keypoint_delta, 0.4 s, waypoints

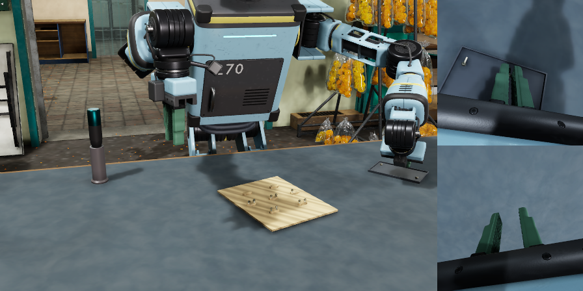R -87 275 858, 0 100 -1, 50 -1 -87, 26. L 551 482 1253, 40 64 65, 85 0 -52, 6. Base. Camera 513, 0 32 95, 100 0 0

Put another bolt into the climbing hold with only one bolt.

R500500500500500500500500500 L420438483442565438451561435 B500500500
